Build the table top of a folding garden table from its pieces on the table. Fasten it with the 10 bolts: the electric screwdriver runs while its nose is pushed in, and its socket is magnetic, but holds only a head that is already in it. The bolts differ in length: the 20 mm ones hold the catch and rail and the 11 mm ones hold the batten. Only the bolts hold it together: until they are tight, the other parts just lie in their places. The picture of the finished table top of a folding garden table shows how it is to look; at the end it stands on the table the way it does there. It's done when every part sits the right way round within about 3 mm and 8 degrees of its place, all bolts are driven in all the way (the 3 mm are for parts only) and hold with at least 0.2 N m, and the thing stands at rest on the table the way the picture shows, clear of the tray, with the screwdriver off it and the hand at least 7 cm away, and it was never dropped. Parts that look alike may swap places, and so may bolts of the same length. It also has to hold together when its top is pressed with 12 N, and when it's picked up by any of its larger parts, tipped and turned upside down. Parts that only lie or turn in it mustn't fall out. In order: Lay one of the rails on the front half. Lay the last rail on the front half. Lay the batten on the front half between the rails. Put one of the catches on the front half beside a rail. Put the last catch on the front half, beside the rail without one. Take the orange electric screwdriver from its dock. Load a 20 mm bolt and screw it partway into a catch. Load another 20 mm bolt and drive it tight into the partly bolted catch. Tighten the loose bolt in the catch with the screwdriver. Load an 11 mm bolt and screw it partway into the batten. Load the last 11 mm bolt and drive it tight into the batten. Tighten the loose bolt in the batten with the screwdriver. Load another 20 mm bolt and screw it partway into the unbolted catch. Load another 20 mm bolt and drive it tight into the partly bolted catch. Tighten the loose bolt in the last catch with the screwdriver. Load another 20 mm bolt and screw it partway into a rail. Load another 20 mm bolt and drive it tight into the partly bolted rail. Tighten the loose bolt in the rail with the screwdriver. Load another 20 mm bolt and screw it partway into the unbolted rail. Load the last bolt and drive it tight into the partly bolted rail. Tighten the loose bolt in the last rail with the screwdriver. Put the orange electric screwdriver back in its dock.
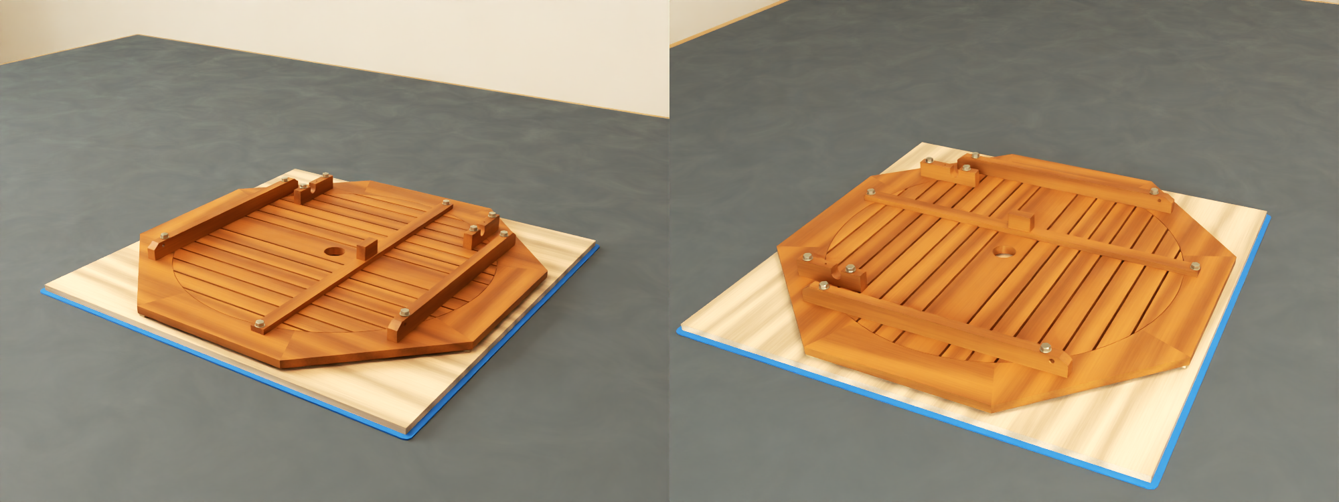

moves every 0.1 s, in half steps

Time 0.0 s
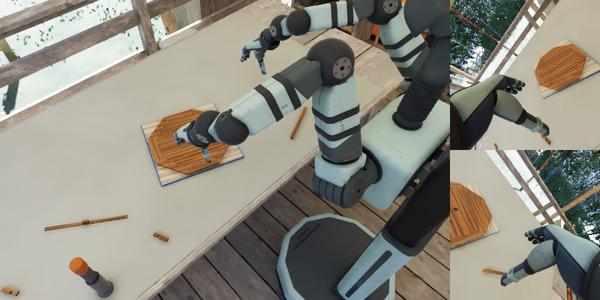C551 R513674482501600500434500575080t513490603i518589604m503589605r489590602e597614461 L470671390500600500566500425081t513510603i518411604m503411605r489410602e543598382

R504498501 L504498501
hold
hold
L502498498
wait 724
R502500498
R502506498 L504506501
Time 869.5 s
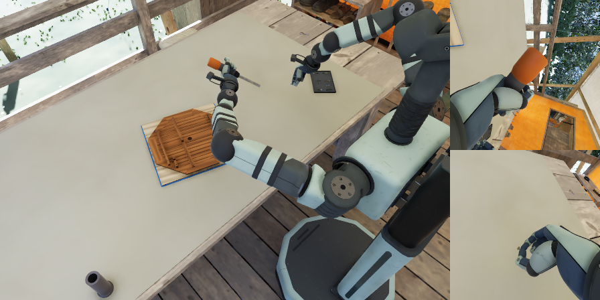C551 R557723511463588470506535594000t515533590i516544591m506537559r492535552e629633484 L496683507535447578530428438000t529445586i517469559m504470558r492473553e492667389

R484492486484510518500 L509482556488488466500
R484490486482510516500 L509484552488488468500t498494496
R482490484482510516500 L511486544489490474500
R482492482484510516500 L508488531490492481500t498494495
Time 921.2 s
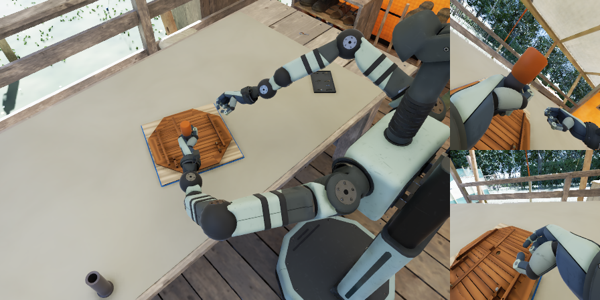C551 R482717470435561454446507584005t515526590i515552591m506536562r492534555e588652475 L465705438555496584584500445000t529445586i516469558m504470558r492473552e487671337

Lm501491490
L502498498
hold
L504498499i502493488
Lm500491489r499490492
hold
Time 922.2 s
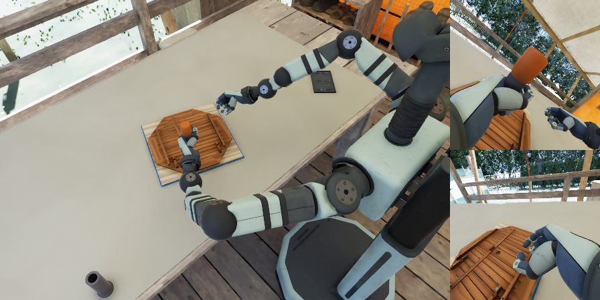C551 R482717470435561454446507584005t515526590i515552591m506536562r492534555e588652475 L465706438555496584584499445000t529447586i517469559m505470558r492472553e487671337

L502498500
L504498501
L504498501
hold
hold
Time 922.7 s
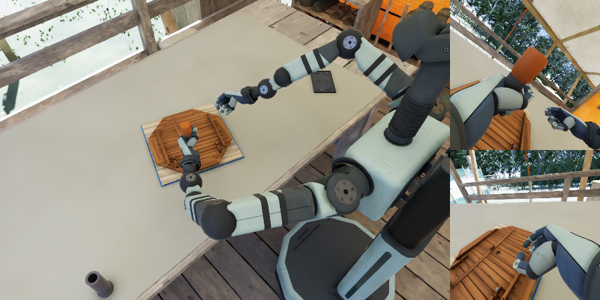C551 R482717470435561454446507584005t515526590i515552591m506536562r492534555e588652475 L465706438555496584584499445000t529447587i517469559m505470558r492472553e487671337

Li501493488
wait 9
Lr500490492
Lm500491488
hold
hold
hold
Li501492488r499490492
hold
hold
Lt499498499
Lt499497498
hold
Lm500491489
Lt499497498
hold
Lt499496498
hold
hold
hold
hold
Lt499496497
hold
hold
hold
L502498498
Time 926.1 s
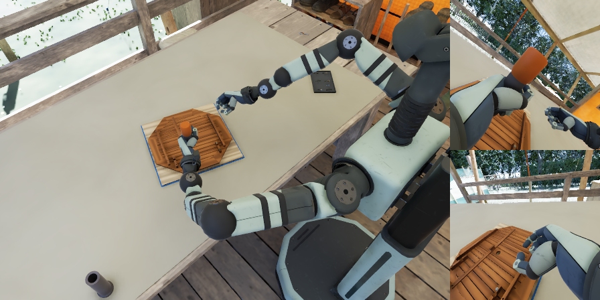C551 R482717470435561454446507584005t515526590i515552591m506536562r492534555e588652475 L465706438555496584584499445000t529445585i516469558m505470558r492473552e487671337

L502500498
L502500498
L504500499t498496498
L504500501
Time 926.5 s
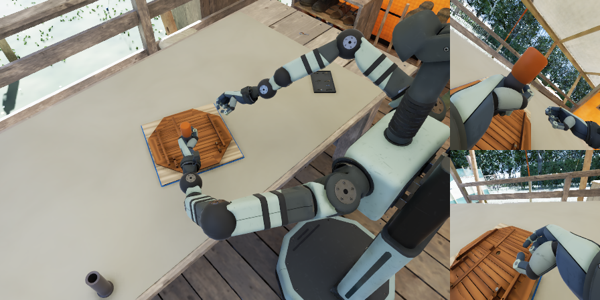C551 R482717470435561454446507584005t515526590i515552591m506536562r492534555e588652475 L465707438555495584584499445000t529445585i516469558m505470558r492473552e487671338

L504500501
L502500500
Lt499495497r499490493
L504496499
hold
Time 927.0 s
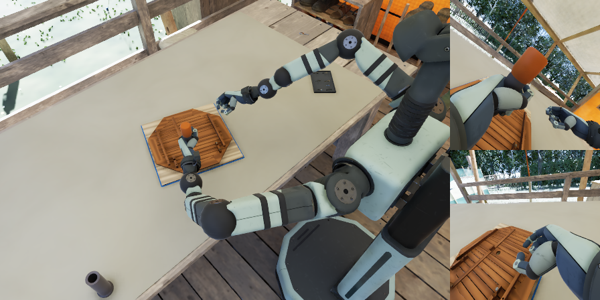C551 R482717470435561454446507584005t515526590i515552591m506536562r492534555e588652475 L465707438555496584584499445000t529445586i516469558m504470558r492472553e487671338

L502496500
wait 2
Lm500491490
Lr499490492
hold
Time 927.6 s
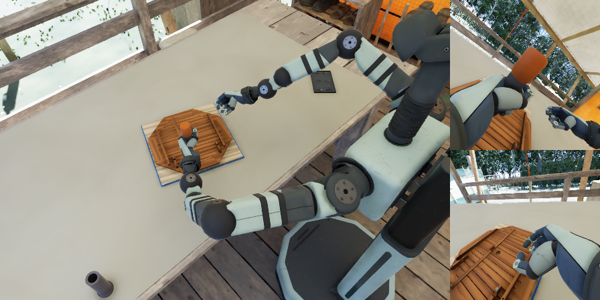C551 R482717470435561454446507584005t515526590i515552591m506536562r492534555e588652475 L465707438555496584584499445000t529445586i516469559m504470558r492472553e487671338

hold
hold
Lm500491489
Li502493488
hold
hold
Lt499499499
hold
hold
Lt500499499
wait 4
Lm501491489
hold
hold
Li501492488
hold
Lm500491489
hold
Lt499498499
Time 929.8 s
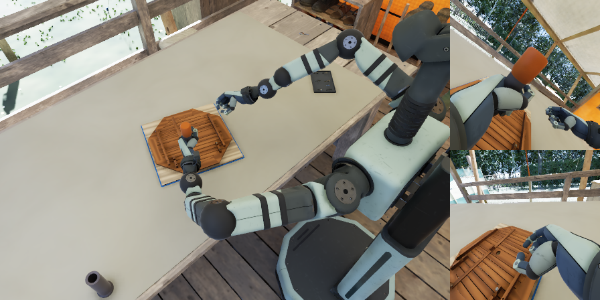C551 R482717470435561454446507584005t515526590i515552591m506536562r492534555e588652475 L465707438555496584584499445000t529446586i517469558m505470558r492473553e487671338

hold
Lt498497499
hold
hold
Lt499498499
Lt500499499
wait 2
L504500499t499498499
L502504498
L502508500
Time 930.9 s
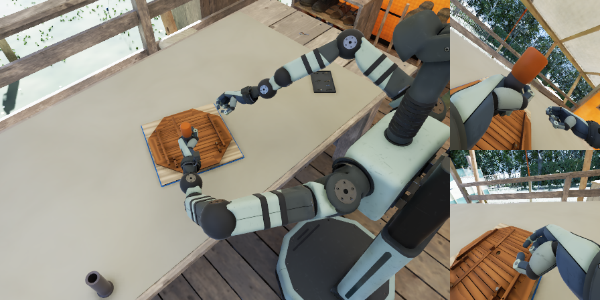C551 R482717470435561454446507584005t515526590i515552591m506536562r492534555e588652475 L465707438555496584584500445000t530447586i517469558m505470558r492473553e487672338

L502510500502500500500t499497499
L502510500t499498499
Lm499491488
L502508498
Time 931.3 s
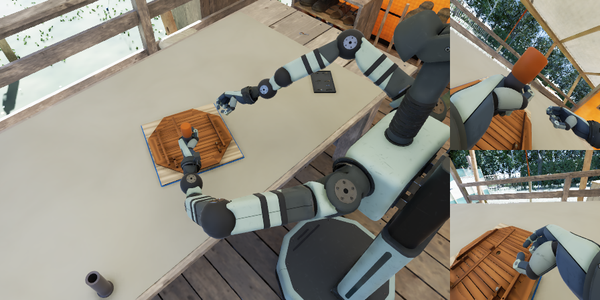C551 R482717470435561454446507584005t515526590i515552591m506536562r492534555e588652475 L465708438554495584584500445000t530446586i517469558m504470558r492473552e486672339

Li501492488
Lm500491489
hold
L502508498
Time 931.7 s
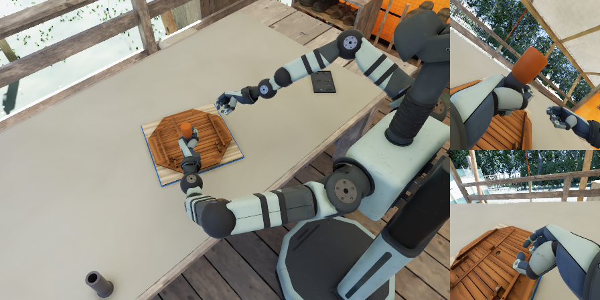C551 R482717470435561454446507584005t515526590i515552591m506536562r492534555e588652475 L465708438554496584584500445000t530446586i517469558m504470558r492473552e486672339

hold
L502508498
hold
hold
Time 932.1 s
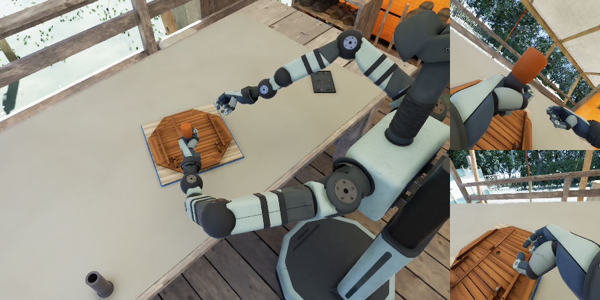C551 R482717470435561454446507584005t515526590i515552591m506536562r492534555e588652475 L465708438554496584584500446000t530446586i517469558m504470558r492473552e486672339

L502508498
hold
hold
hold
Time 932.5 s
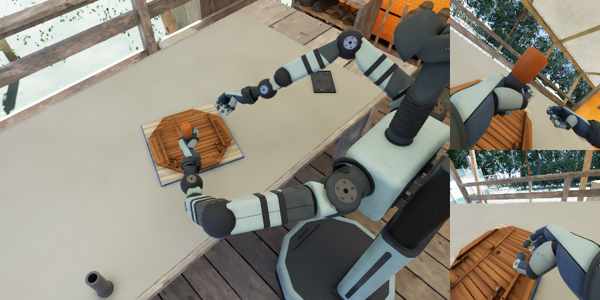C551 R482717470435561454446507584005t515526590i515552591m506536562r492534555e588652475 L465708438554496584584500446000t530446586i517469558m504470558r492473552e486672339

Lm501491489
hold
Lr500489493e496506516
hold
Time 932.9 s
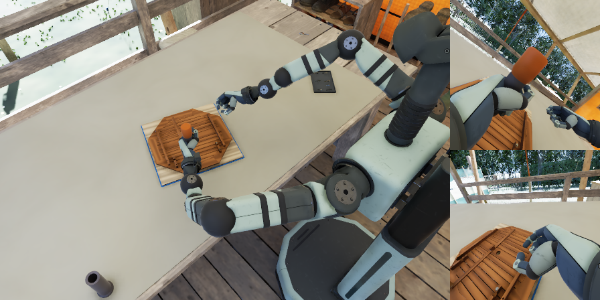C551 R482717470435561454446507584005t515526590i515552591m506536562r492534555e588652474 L465708438555496584584500445000t530446586i517469558m505470558r493473552e486672340

hold
hold
hold
L502504498m500491489r499489493
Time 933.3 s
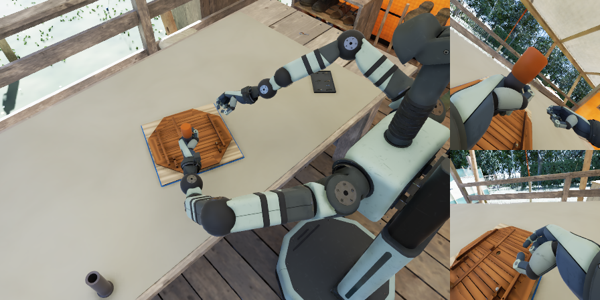C551 R482717470435561454446507584005t515526590i515552591m506536562r492534555e589652474 L465708438554496584584500445000t530446586i517469558m505470558r493473553e486672340

L500498498500500500500
L500492498
L502488498500500500500r498490493
L504476499m499491489
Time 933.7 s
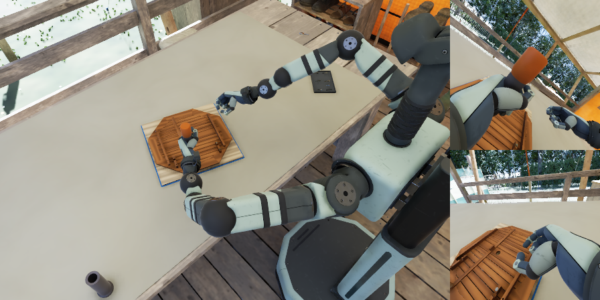C551 R482718470435561454446507584005t515526590i515552591m506536562r492534555e589652474 L465707438554496584584499446000t530446586i517469558m505470558r492472553e487671339

L504460499
L506460497r499490492
L504468497
L504478499t499497499
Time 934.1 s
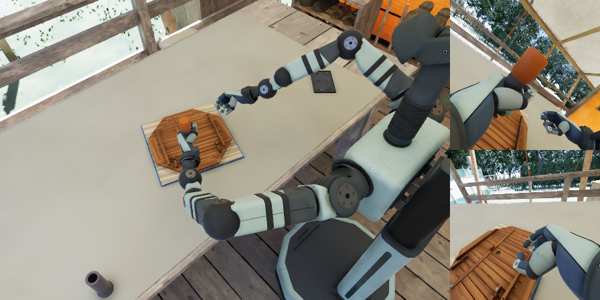C551 R482717470435561454446507584005t515526590i515552591m506536562r492534555e589652474 L465700438554496584584500446000t529446586i516469558m504470558r492472553e488667336

Lm501491490
Lt499497498
hold
hold
Lt498497498
Lt498496498r500490492
Lm500491489
hold
hold
Lt499496497
hold
hold
hold
hold
Lt499496497
Lr499490492
hold
hold
Lt499496498
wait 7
Lt499495497
hold
hold
hold
Li502493488
hold
hold
Lt499499499
Lt499500500
hold
